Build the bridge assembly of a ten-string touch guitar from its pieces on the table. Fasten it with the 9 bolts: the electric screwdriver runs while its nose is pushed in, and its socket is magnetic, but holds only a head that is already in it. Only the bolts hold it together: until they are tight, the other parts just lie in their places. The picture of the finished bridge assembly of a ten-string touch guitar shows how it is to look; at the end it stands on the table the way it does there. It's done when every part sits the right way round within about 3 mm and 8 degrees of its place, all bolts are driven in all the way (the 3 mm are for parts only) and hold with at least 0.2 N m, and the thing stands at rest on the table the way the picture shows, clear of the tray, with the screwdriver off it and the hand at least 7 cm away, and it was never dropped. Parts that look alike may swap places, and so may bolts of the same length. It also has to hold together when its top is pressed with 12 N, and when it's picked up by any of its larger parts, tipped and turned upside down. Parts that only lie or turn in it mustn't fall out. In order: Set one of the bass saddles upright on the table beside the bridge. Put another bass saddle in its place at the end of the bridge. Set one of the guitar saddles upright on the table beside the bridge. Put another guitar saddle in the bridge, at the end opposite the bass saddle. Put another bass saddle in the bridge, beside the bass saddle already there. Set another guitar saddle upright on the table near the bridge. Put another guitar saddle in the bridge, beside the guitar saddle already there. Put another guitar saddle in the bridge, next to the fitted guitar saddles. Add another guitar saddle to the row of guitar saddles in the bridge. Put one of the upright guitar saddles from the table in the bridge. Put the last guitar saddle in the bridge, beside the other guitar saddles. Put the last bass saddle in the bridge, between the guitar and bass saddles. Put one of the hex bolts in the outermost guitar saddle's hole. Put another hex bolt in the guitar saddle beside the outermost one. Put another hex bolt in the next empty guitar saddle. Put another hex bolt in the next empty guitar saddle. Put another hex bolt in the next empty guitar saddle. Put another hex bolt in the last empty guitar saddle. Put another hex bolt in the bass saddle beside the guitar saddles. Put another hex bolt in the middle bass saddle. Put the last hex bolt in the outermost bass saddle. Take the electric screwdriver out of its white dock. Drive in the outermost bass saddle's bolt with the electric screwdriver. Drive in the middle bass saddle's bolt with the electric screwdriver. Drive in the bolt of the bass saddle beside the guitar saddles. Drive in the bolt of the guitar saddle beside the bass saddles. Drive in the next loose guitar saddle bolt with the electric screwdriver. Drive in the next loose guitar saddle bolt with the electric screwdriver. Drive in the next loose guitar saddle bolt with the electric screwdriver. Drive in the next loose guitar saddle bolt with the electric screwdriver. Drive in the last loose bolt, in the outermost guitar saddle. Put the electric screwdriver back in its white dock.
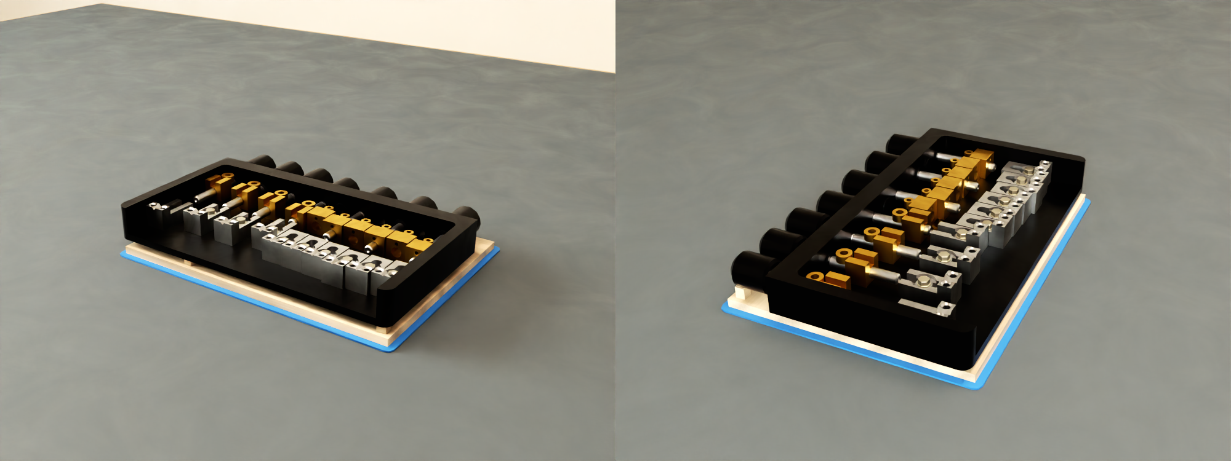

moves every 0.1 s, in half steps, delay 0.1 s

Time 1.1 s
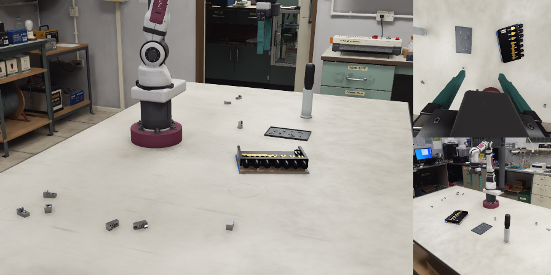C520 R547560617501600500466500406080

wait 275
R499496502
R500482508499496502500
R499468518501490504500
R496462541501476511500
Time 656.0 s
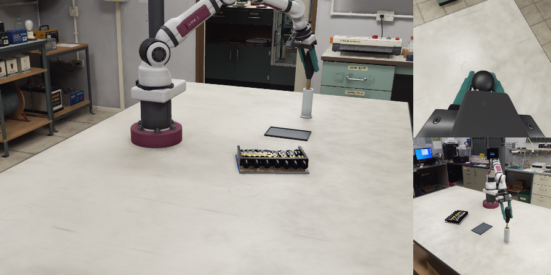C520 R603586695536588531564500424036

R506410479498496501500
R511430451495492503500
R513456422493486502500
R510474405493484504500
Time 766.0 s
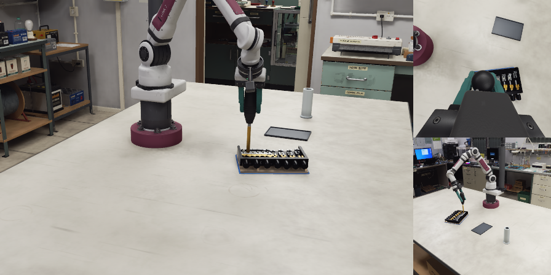C520 R535598582508588547599501483036

hold
hold
hold
hold
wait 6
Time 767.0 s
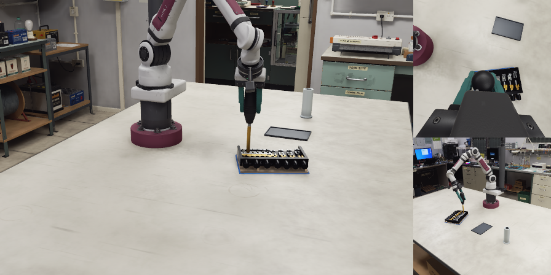C520 R535598582508588547599501483036

hold
hold
hold
hold
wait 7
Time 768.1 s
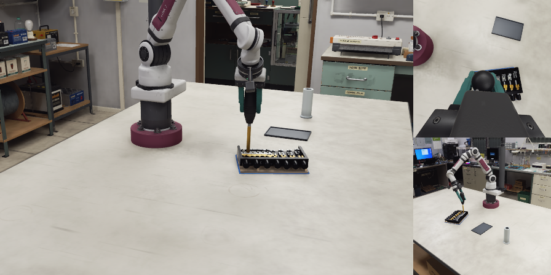C520 R535598582508588547599501483036

hold
R500496500
R500488500500500500500
R500484500
R500478500
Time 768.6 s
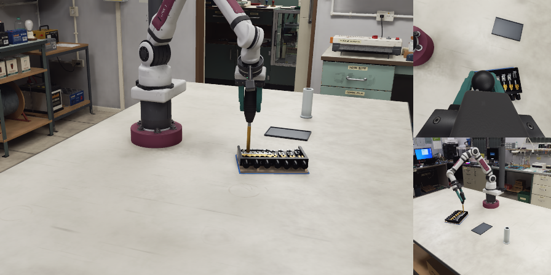C520 R535597582508588547599501483036

R498484501
R494494500
R490498499
R485498500
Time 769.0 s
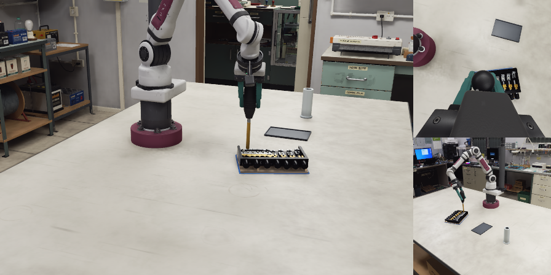C520 R534594582508588547599501483036

R485498500
R490498499
R494498498
hold
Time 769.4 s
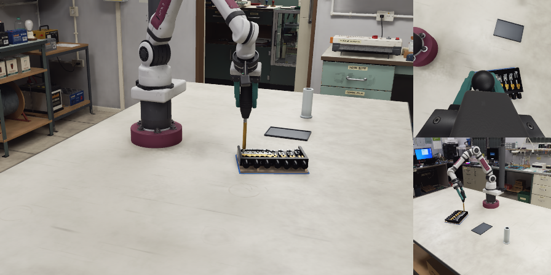C520 R532594582508588547599500483036

hold
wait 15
R500502500
R500504500
R500506500
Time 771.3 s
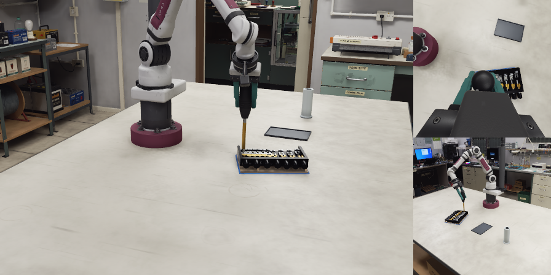C520 R531594582508588547599501483036

R500506500
R500506500
hold
R500502500
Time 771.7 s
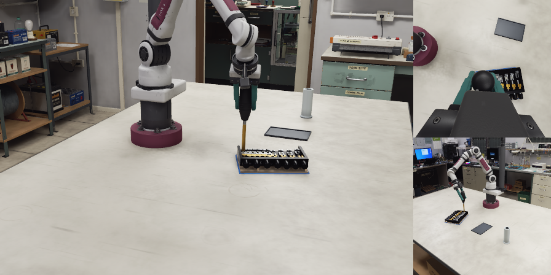C520 R531596582507588546599501483036

R500504500
hold
R500502500
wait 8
R500504500
R500506500
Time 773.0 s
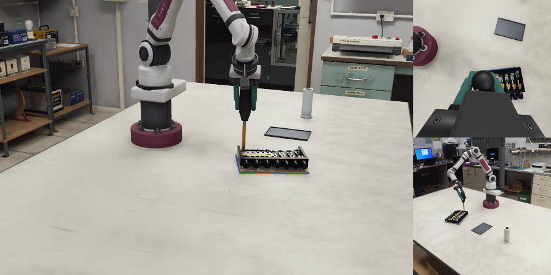C520 R531596582507588547599501483036

hold
hold
R500506500
hold
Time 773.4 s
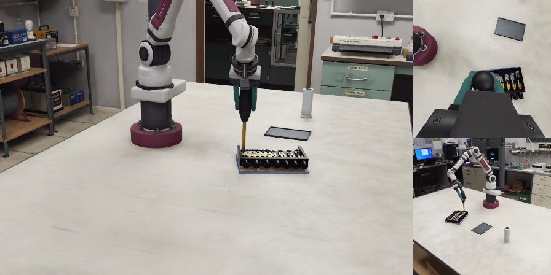C520 R531596582507588547599501483036

hold
hold
R500506500
hold
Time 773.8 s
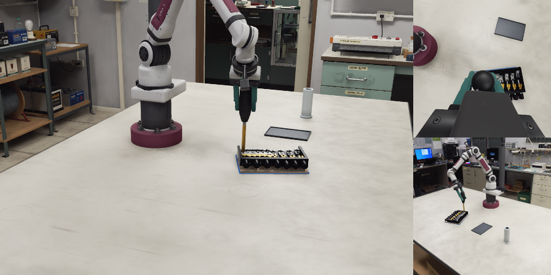C520 R531597582507588547599501483036

hold
hold
R500506500
hold
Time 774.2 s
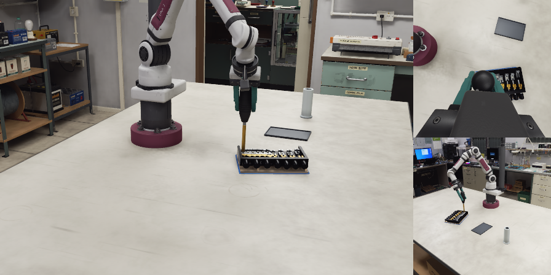C520 R531597582507588547599501483036

hold
hold
R499506502
hold
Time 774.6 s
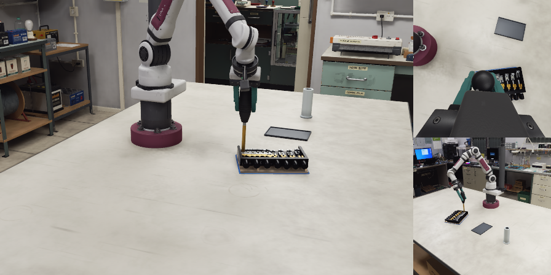C520 R531597582507588547598501483036

R500506500
hold
hold
hold
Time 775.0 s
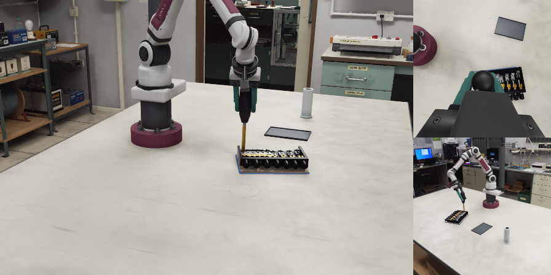C520 R531597582507588547599501483036

hold
hold
R500506500
hold
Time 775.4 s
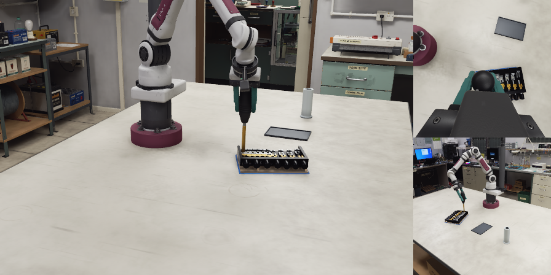C520 R531598582507588547598501483036

hold
hold
R500506500
hold
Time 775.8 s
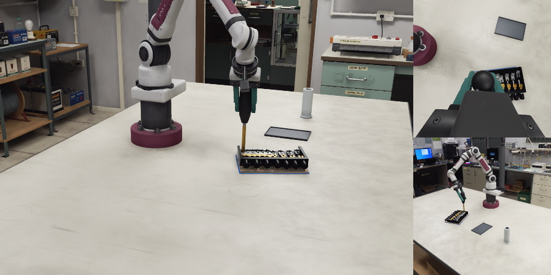C520 R531598582507588547598501483036

hold
hold
R500506500
hold
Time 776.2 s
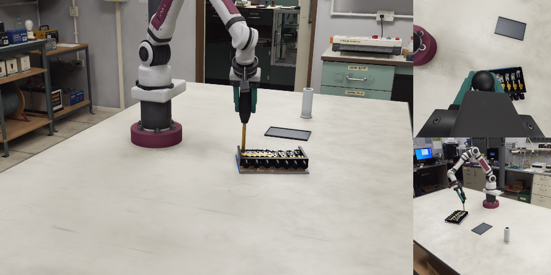C520 R531598582507588547598501483036

hold
hold
hold
hold
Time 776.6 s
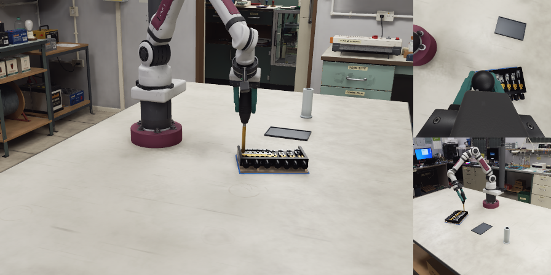C520 R531598582507588547599501483036

hold
hold
hold
hold
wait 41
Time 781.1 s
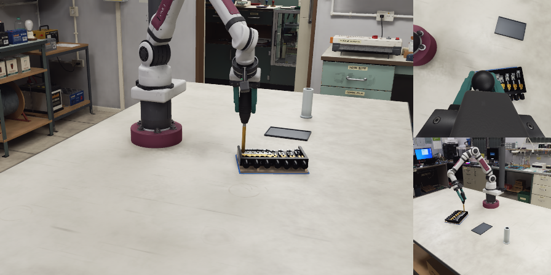C520 R531598582507588547598501483036

hold
hold
hold
hold
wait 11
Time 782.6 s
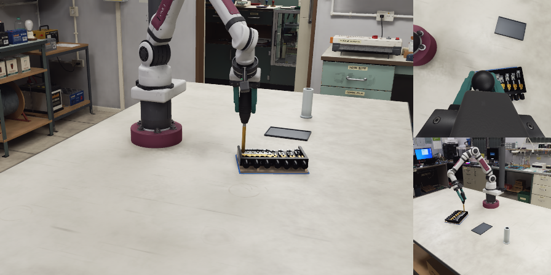C520 R531598582507588547598501483036

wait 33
R500502500
R500486500
R500466500
R502440501
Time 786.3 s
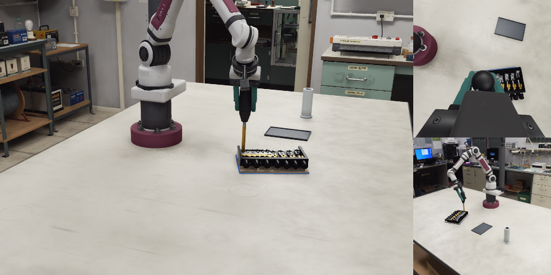C520 R531596582507588547599501483036

R507420504498502499500
R523412513498504501500
R543416523497504503500
R561430533495506503500
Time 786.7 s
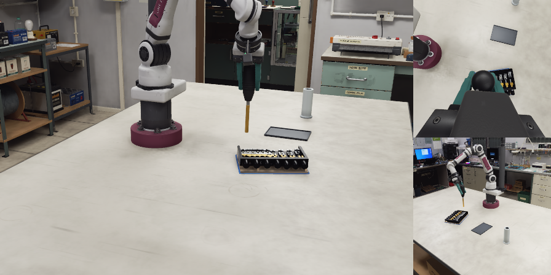C520 R535579584508589544598501481036

R574446539495508503500
R581458543496508501500
R586466547496508499500
R589474552496508499500
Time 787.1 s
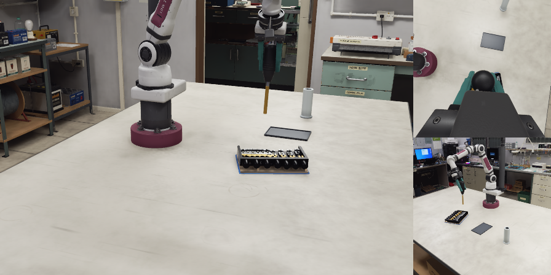C520 R551568593507592539597503476036

R588480560498508499500
R583484565499508498500
R578488567497508497500
R574492573499508496500
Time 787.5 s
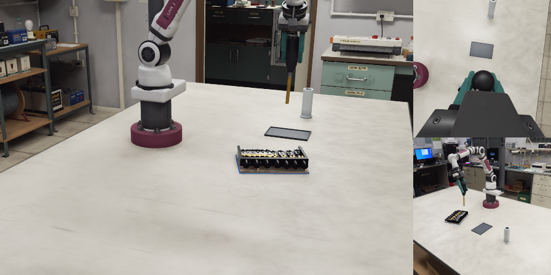C520 R569564606509593536596502470036

R571492578499508496500
R565492582501508496500
R560494585501506496500
R556498586501506496500
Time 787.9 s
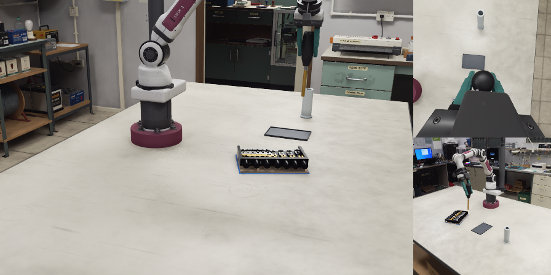C520 R583563623512593535594501465036

R553500587501506496500
R548502590503506497500
R541502592504506495500
R538504595504508495500
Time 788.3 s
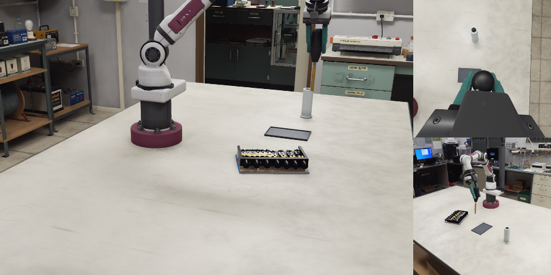C520 R594563642515593534592500462036

R535506598505508497500
R531506599505506497500
R526506600506506495500
R520506600507506496500
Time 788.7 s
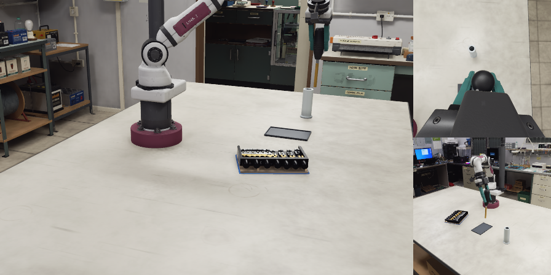C520 R600565663518592536590499457036

R515508601507506498500
R510512603507506498500
R505520600507506496500
R498538583507506498500
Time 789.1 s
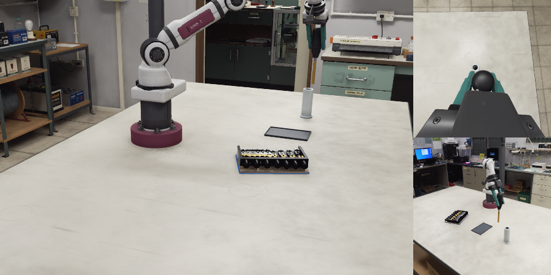C520 R603567685521590539588500453036

R495560559506506500500
R495578530
R496590507
R499590498
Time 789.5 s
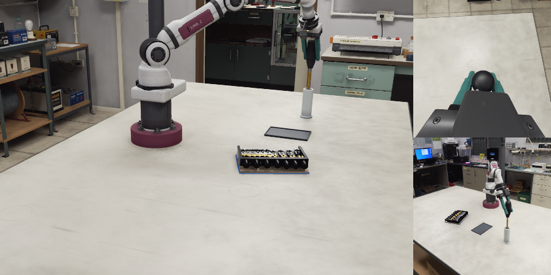C520 R602581696523588541587501450036

R501582496
R501566496
R499550498
R499534498
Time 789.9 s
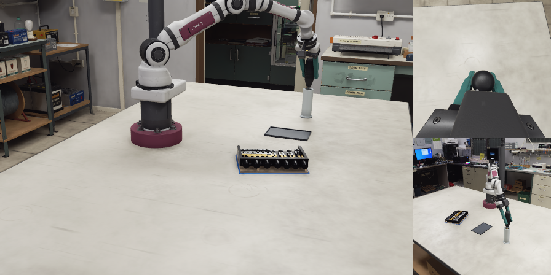C520 R602597696523588541587501450036

R499518498
R501508498
R498504499
hold
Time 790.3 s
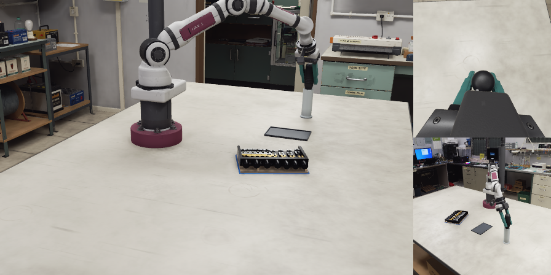C520 R602601695523588541587500450036

R498502499500500500500
hold
hold
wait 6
R498502499499500502524
